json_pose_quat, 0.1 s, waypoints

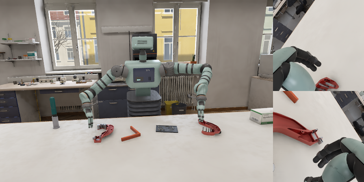R 491 -409 62, 1 -4 -100, 95 31 0, 29, tips 12 19 104, 18 60 105, 3 61 105. L 545 319 93, 1 0 -100, -96 28 0, 61, tips 12 -3 104, 18 -76 106, 3 -76 105. Base. Camera 1516 -147 515, -97 5 -22, 6 100 -3
{"right": {"position": [0.491, -0.409, 0.062], "rotation": [0.015, 0.587, 0.810, -0.013], "gripper": 0.029, "thumb": [0.012, 0.019, 0.104], "index": [0.018, 0.060, 0.105], "middle": [0.003, 0.061, 0.105]}, "left": {"position": [0.545, 0.319, 0.093], "rotation": [0.003, -0.601, 0.799, -0.001], "gripper": 0.061, "thumb": [0.012, -0.003, 0.104], "index": [0.018, -0.076, 0.106], "middle": [0.003, -0.076, 0.105]}, "base": [0.000, 0.000, 0.000]}

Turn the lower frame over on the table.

{"right": {"position": [0.491, -0.409, 0.061], "rotation": [0.014, 0.586, 0.810, -0.012], "thumb": [0.013, 0.018, 0.104]}, "left": {"position": [0.544, 0.335, 0.092], "rotation": [0.011, -0.715, 0.699, -0.008]}, "base": [0.000, -0.001, 0.000]}
